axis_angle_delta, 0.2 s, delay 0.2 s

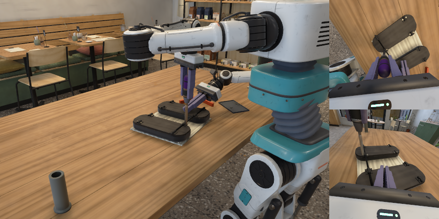R 428 151 59, 0 90 -44, 100 0 0, 6. L 322 238 185, 0 0 -100, 100 -3 0, 32. Base. Camera -483 880 565, 76 -51 -40, -55 -83 0

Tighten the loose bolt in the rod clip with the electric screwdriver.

right position: -0.1 -0.1 -0.7; rotation: -0.99 0.09 0.14 1.0; gripper: 0.8
left position: 0.3 -0.2 0.1; rotation: 0.02 0.01 -1.00 13.1; gripper: 0.0
base: 0.0 0.0 0.0
